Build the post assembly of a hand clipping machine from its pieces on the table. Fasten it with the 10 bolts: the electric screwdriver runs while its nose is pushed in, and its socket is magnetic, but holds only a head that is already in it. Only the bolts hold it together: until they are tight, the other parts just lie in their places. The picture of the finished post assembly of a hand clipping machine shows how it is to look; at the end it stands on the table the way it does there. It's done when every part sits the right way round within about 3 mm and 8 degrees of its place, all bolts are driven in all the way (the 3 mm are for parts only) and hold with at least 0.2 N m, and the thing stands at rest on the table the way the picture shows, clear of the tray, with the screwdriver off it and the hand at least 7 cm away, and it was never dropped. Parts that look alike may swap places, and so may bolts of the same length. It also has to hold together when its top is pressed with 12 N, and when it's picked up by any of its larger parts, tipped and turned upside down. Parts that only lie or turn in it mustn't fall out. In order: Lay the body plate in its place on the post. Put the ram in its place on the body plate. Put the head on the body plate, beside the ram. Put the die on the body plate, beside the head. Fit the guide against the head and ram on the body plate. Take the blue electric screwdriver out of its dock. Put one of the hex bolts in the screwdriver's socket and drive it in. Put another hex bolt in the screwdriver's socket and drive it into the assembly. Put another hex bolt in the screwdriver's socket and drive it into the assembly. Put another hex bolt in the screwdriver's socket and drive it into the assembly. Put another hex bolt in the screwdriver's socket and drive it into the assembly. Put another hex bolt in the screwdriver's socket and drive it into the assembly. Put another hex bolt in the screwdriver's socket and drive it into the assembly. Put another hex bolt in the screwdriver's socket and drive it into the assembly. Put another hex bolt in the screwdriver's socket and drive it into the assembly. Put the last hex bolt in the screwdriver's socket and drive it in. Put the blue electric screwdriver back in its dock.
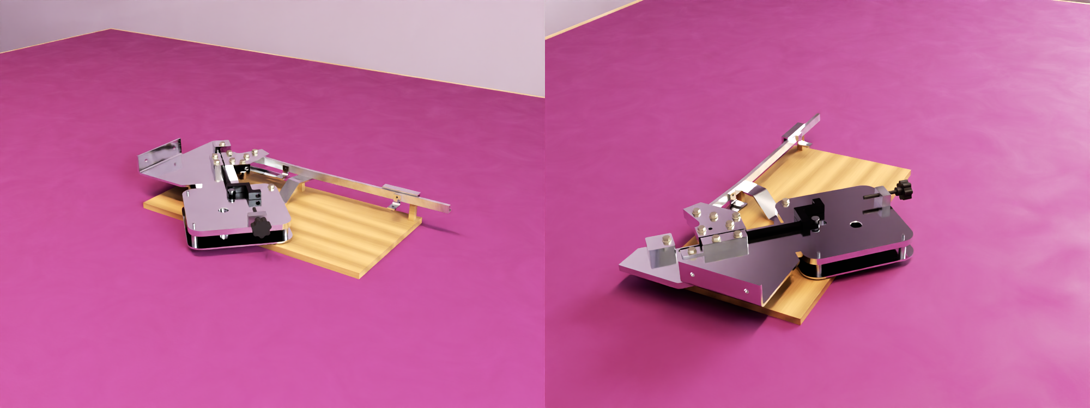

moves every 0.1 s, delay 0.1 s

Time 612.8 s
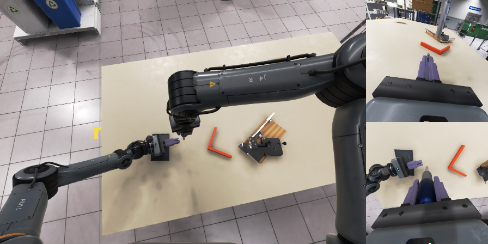C569 R495641296496600502597503526035e564547287 L492688296596506527527500404002e388621246 E500569

R498509500
hold
hold
hold
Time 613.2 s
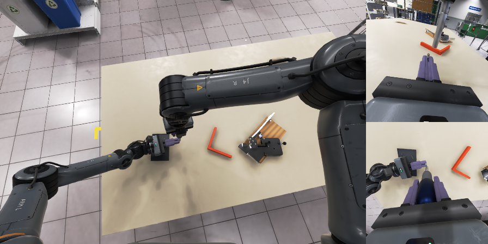C569 R492644296496600502596503528035e561549288 L492688296596507527527500404002e388621246 E500569

hold
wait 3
R500500500 L500501500
Re498496500 Le505499499
Le508496499
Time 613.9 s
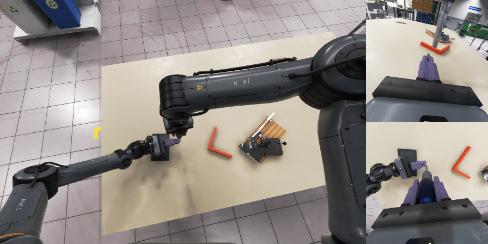C569 R492645296496600502596503528035e561549288 L492689295596507527527500404002e389621246 E500569

Le510494499
Re497494502 Le512495498
Re497493502 Le513494497
Re497492501 Le514493497
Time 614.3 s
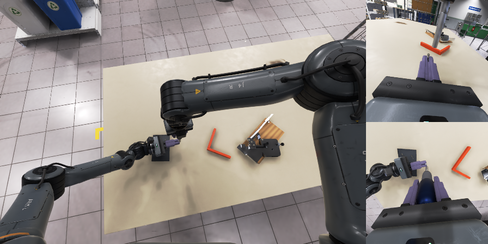C569 R492650296496600502596503528035e560552289 L492694295596506526526500404002e392625245 E500569

Le514493497
Le514494497
L500500500e512495498
R501498500 L500499500
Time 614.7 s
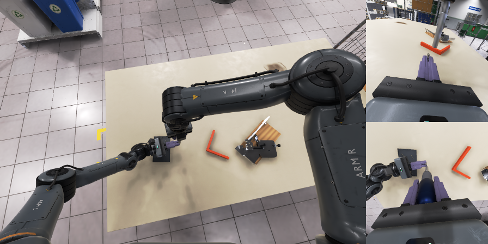C569 R492658296496600502596503528035e559557289 L492702296596506526526500404002e398629244 E500569

Le505498499
hold
hold
hold
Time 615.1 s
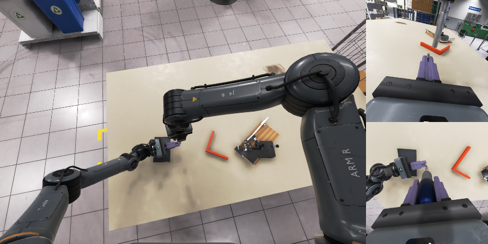C569 R492661296496600502596503528035e558559289 L492705295596506526526500404002e401631243 E500569

hold
hold
hold
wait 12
R499501502
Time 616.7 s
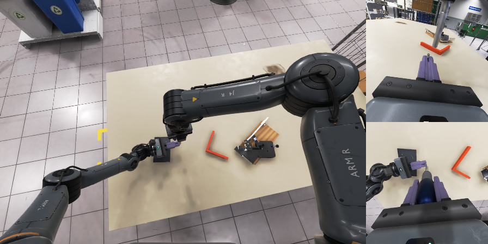C569 R492661296496600502596503528035e558559289 L492705296596506527527500404002e400631243 E500569

R497504505
R496506506
R497506504
R498506502
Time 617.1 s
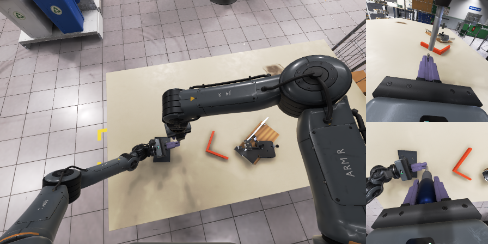C569 R491663298496600502596503528035e557560289 L492705296596507527527500404002e400631243 E500569

R500504501
R500503500
R500503500
R500502500
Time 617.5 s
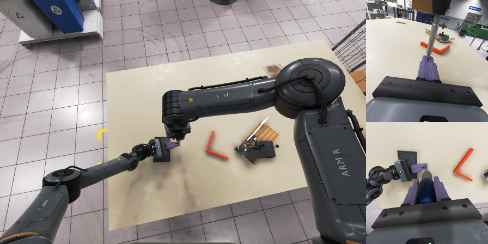C569 R490666298496600502596503528035e556562289 L492705296596507527527500404002e400631243 E500569

R499500500
hold
R500500499
R501500499
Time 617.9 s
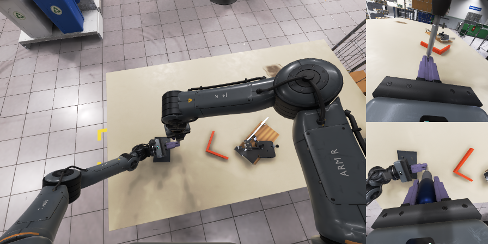C569 R490666298496600502596503528035e556562289 L492705295596507527527500404002e400631243 E500569

R502500501
R502500502500506500500 L500499501500500499500
R501500503500515500500
R500501502500523499500 L500499500
